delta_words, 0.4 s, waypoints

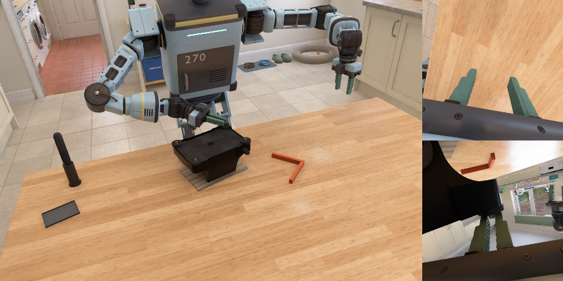R -4 641 1158, 91 18 -39, 39 -1 92, 11. L 514 598 1297, 1 100 0, 46 0 -89, 51. Base. Camera 1550, -4 53 85, 100 7 0

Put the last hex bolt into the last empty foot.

R down 3 close 11 L tipaway 0 B500500500
